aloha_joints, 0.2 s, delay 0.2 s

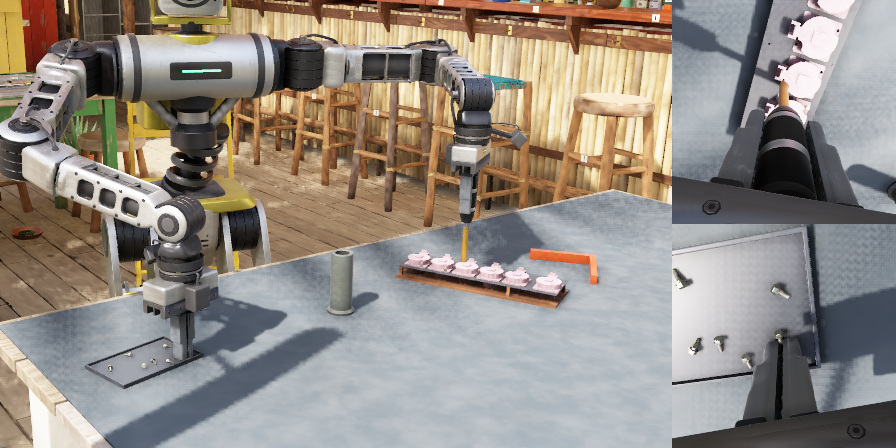R joints 71 25 -91 71 -103 76 -163, 514 -137 15, 0 0 -100, -51 86 0, 2. L joints 82 90 -87 108 -92 85 -117, 349 450 154, 0 0 -100, 70 -71 0, 30. Torso joints 394. Base. Camera 1734 -404 589, -88 37 -29, 38 92 2
[1.435, 1.566, -1.521, 1.881, -1.600, 1.490, -2.050, 0.27, 1.246, 0.440, -1.596, 1.247, -1.803, 1.321, -2.839, 0.02, 0.394, 0.000, 0.000, 0.000]

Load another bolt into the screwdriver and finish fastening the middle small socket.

[1.429, 1.567, -1.528, 1.880, -1.604, 1.477, -2.052, 0.00, 1.246, 0.438, -1.596, 1.245, -1.803, 1.322, -2.839, 0.00, 0.394, 0.000, 0.000, 0.000]
